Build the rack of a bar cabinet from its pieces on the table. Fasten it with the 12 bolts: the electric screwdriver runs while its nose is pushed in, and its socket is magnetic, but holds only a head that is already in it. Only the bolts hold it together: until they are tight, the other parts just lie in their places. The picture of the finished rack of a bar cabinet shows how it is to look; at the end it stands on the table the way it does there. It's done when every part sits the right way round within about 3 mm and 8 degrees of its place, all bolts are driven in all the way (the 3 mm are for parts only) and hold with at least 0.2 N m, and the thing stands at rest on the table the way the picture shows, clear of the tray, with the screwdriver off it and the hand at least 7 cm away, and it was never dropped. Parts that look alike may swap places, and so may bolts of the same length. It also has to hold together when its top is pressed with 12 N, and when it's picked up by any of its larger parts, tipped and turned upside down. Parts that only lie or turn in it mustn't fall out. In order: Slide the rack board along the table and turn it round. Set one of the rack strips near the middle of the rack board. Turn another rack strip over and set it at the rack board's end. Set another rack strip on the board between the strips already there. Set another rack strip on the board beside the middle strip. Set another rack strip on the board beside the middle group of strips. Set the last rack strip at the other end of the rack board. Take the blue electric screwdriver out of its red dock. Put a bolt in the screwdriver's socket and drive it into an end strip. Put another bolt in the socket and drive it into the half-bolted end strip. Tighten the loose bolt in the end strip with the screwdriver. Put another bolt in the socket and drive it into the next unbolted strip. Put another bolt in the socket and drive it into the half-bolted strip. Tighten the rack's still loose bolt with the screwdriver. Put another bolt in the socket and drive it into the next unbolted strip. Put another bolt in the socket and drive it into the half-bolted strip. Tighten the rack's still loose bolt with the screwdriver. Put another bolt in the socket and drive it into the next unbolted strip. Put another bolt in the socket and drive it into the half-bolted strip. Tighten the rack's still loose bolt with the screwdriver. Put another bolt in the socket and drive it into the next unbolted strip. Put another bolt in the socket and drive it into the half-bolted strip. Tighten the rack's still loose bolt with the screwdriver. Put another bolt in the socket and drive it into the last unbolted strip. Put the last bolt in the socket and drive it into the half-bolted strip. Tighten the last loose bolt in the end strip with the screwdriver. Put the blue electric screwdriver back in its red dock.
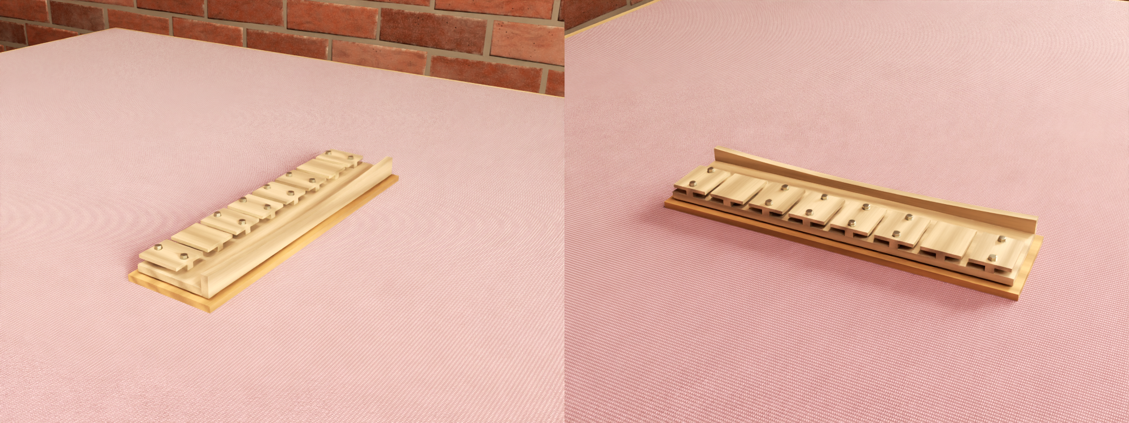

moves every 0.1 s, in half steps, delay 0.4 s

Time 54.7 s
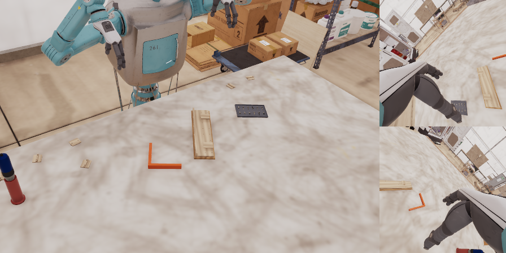C540 R442669546500600500558500419096t515488623i521606624m504606625e383677569 L541648598500600500442500581096t515512623i521394624m504394625e568642661

hold
hold
hold
hold
hold
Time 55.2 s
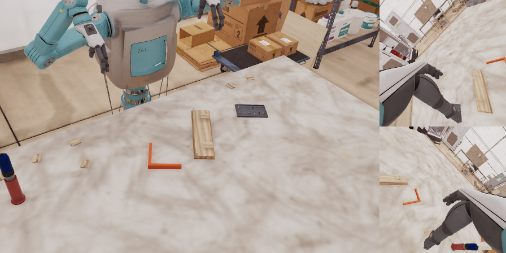C540 R431669540500600500558500419096t515488623i521606624m504606625e372677564 L531648592500600500442500581096t515512623i521394624m504394625e558642655

hold
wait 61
R500496500 L499496502
R499482502e498484503 L498482503
R498466503e498466508 L498464503
R497450505498500499500e497454510 L498450503498500499500
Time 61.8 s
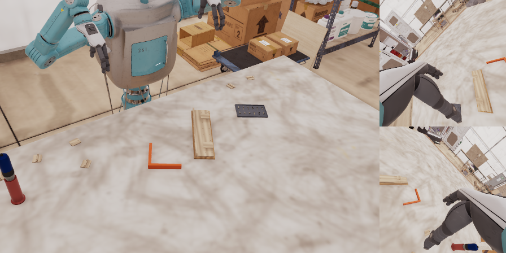C540 R432668540500600500558500419096t515488623i521606624m504606625e372677564 L531648592500600500442500581096t515512623i521394624m504394625e558642655

R498444503e499446511 L498444503
R501440498e501440510 L500442500e486452501
R501438498e503440511 L501440498e485452498
R501442498e504444509 L501442498e487452499
R501450498e504452509 L501450498e491456500
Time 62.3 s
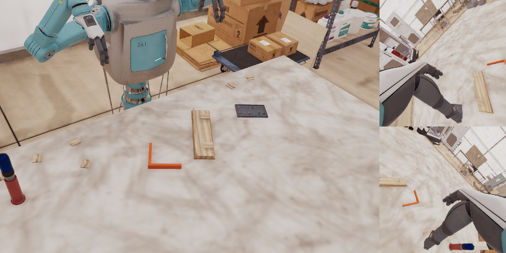C540 R431660541500600499558499419096t515488623i521606624m504606625e372670565 L530639593501600500442501581096t515512623i521394624m504394625e556635657

R501464498e503464506 L502466497e497466498
R502480497 L503482495
R502496497502500501500 L502494497502500501500
hold
L501498498
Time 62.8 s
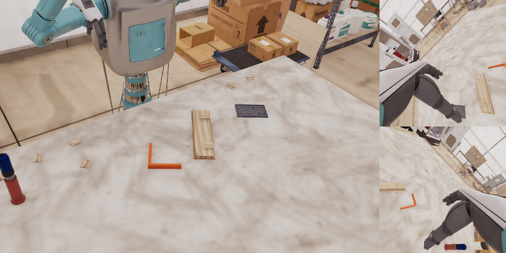C540 R431645541500600500558500419096t515488623i521606624m504606625e373655567 L531625593500600500442500581096t515512623i521394624m504394625e552622658

hold
L499498502
hold
hold
hold
